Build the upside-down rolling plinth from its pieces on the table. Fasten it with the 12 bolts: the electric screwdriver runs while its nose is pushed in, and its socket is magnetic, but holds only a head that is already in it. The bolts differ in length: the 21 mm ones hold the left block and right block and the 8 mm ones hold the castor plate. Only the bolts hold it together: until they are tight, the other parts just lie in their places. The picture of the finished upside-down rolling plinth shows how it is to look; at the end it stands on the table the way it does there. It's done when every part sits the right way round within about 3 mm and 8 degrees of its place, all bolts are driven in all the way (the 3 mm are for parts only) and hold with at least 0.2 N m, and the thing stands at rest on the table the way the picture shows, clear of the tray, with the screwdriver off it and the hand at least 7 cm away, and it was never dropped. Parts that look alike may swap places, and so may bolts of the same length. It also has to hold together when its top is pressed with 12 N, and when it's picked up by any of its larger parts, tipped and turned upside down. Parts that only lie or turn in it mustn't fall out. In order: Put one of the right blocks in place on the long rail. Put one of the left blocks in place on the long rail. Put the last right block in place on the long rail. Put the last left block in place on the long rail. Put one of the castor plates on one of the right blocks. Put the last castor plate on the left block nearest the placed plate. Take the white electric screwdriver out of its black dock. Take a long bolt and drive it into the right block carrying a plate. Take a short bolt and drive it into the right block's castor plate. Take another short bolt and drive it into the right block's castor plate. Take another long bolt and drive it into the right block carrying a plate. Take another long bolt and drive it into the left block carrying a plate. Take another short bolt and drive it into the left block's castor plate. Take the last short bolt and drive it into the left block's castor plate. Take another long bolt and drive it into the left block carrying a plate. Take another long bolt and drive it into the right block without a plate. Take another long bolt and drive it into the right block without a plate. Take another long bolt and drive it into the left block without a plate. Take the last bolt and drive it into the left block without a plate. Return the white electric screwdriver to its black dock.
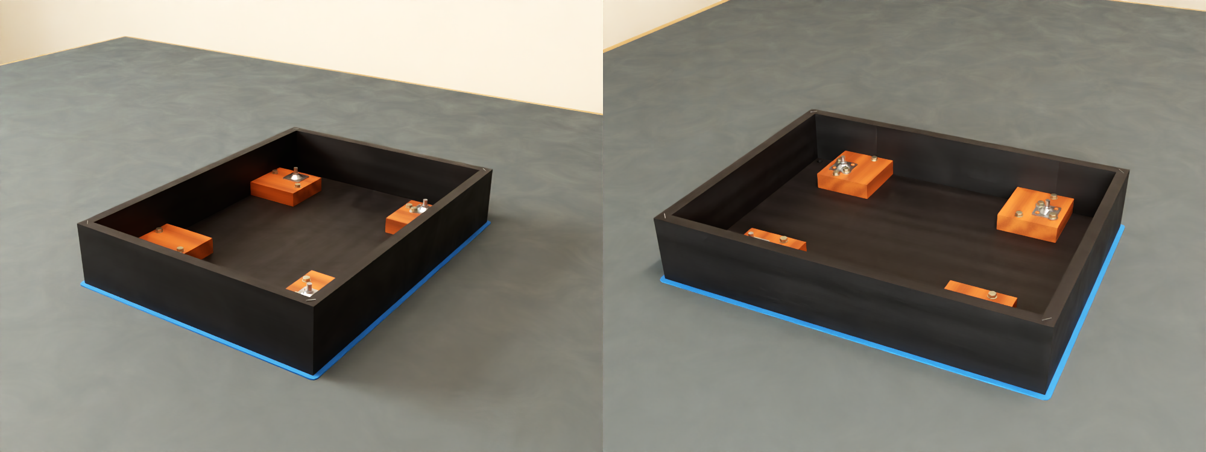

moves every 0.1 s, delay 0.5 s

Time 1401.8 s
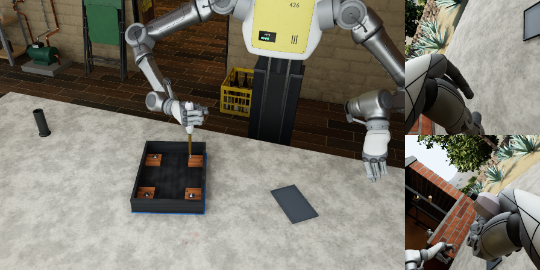C536 R507657501600495493493496400000t523566614i522545569m506544569r489540564e434631605 L636683447533592477550504587013t516470622i518429624m507453580r489456572e700654532

R500496501
R500496501
R500496500
hold
R501499501m501503497
R501500501
R501501501
R501501501
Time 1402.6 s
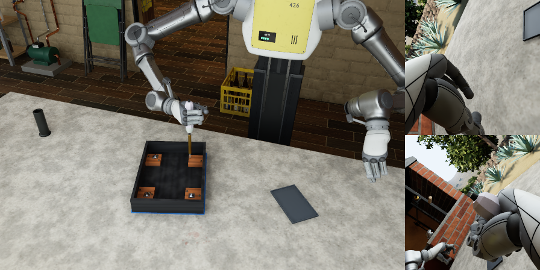C536 R507656501600495493493496400000t523566614i522545569m506544569r489540564e434631606 L636683447533592477550504587013t516470622i518429624m507453580r489456572e700654532

R500502502
hold
hold
hold
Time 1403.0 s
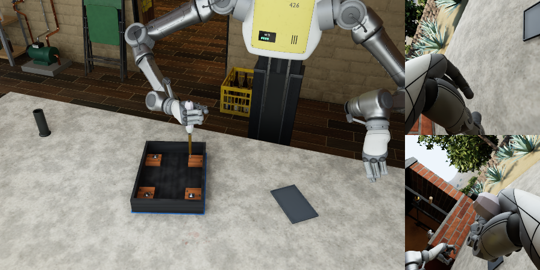C536 R507656501600494493493496400000t523566614i522545569m506544569r489540564e434631605 L636683447533592477550504587013t516470622i518429624m507453580r489456572e700654532

Rm499503496
hold
hold
hold
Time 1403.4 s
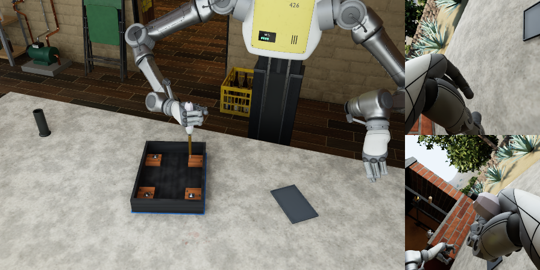C536 R507657501600494493493496400000t523566614i522545569m506544569r489540564e434632605 L636683447533592477550504587013t516470622i518429624m507453580r489456572e700654532

hold
hold
hold
hold
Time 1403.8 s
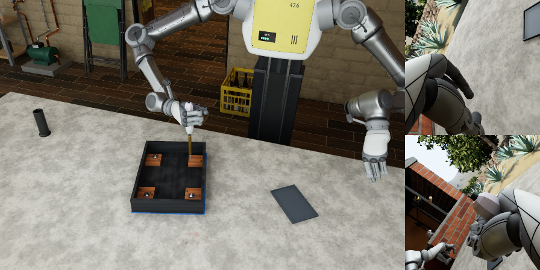C536 R507657501600494493493496400000t523566614i522545569m506544569r489540564e434632605 L636683447533592477550504587013t516470622i518429624m507453580r489456572e700654532

Rm501503497
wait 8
Rm500504497
hold
hold
Rm499503497
hold
hold
hold
hold
hold
R501499501
R501501501m501503497
R501503501
R500503501
R500502501
R501502501m500503496
R501502501
R501502501
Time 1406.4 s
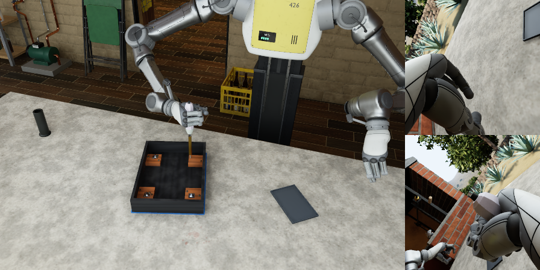C536 R507658501600494493493496400000t523566614i522545569m506544569r489540564e435632605 L636683447533592477550504587013t516470622i518429624m507453580r489456572e700654532

R501501501
R502501501
R503501501
hold
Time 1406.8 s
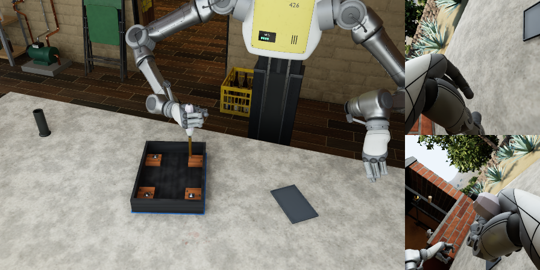C536 R507659501600494493493496400000t523566614i522545569m506544569r489540564e435633605 L636683447533592477550504587013t516470622i518429624m507453580r489456572e700654532

hold
hold
R500501501501500499500
hold
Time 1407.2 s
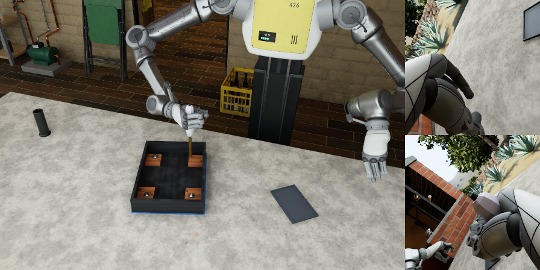C536 R508660501600495493493496400000t523566614i522545569m506544569r489540564e435633605 L636683447533592477550504587013t516470622i518429624m507453580r489456572e700654532

Ri500507494m499503497
R500501501r499507494
R500503501
Rm500503497
hold
R500503501
hold
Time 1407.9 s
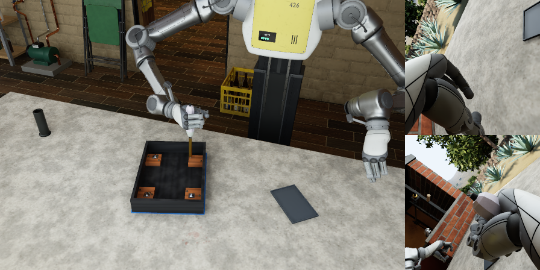C536 R508660501600496493493496400000t523566614i522545569m506544569r489540564e435633605 L636683447533592477550504587013t516470622i518429624m507453580r489456572e700654532

hold
Ri501506493
hold
hold
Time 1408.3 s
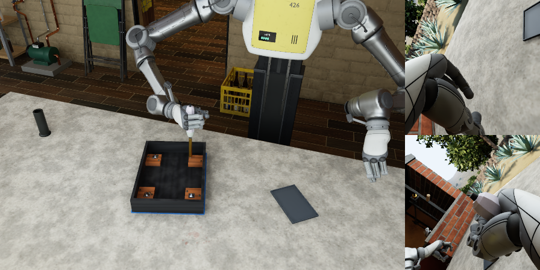C536 R508661501600496493493496400000t523566614i522545569m505544569r489541564e435634604 L636683447533592477550504587013t516470622i518429624m507453580r489456572e700654532

R500502502m501503497r500507493
R500503502
hold
R500502501
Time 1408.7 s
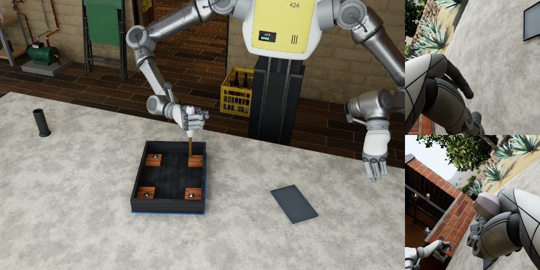C536 R508661501600496493493496400000t523566614i522545569m506544569r489541564e435634604 L636683447533592477550504587013t516470622i518429624m507453580r489456572e700654532

R500502501
R500503501
hold
Rm499502496r499506493
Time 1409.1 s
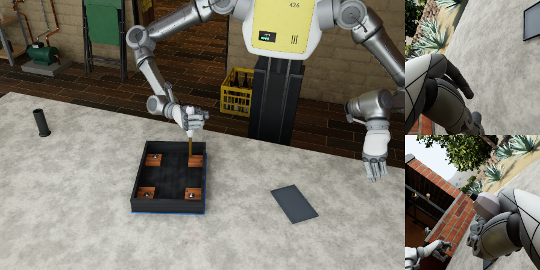C536 R508661501600496493493496400000t523566614i522545569m506544569r490541564e435634604 L636683447532592477550504587013t516470622i518429624m507453580r489456572e700654532

R500503501
hold
hold
Rm500503497
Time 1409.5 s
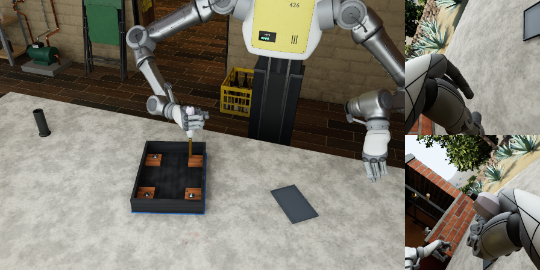C536 R508662501600496493493496400000t523566614i522545569m506544569r490541564e435634604 L636683447532592477550504587013t516470622i518429624m507453580r489456572e700654532

R500503502
hold
Ri501506494
hold
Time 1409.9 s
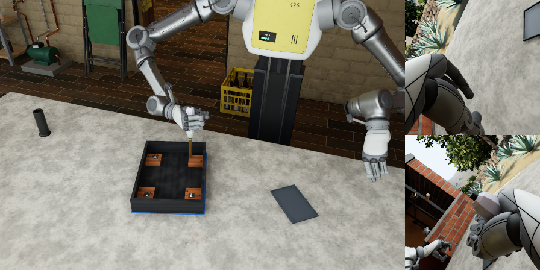C536 R508662500600496493493496400000t523566614i522545569m506543569r489540564e435634604 L636683447532592477550504587013t516470622i518429624m507453580r489456572e700654532

R500503501
hold
hold
R500503502
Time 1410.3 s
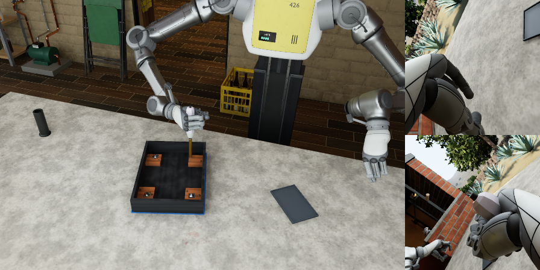C536 R508662501600496493493496400000t523566614i522545569m506543569r489540564e435634604 L636683447532592477550504587013t516470622i518429624m507453580r489456572e700654532

hold
R500503501
R500503501
hold
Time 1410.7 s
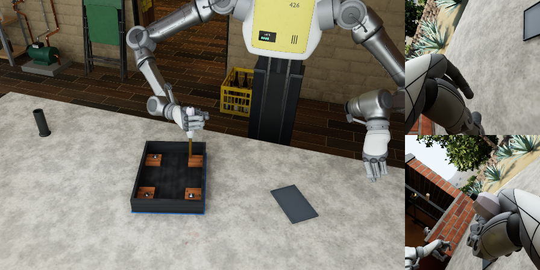C536 R508662501600496493493496400000t523566614i522545569m506543569r489540564e435634604 L636683447532592477550504587013t516470622i518429624m507453580r489456572e700654532

hold
Re499498494
Rm500503498
hold
